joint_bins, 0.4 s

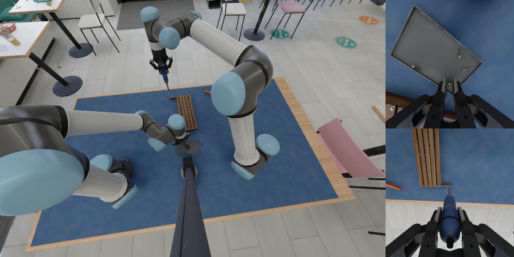R joints 33 32 59 91 90 31, 584 84 280, 0 0 -100, -5 100 0, 30. L joints 52 7 135 142 90 78, 195 28 35, 0 0 -100, -44 90 0, 11. Camera -99 -8 843, 43 -6 -90, -13 -99 0

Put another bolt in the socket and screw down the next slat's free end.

128 128 128 128 128 128 0 128 132 129 133 128 128 32
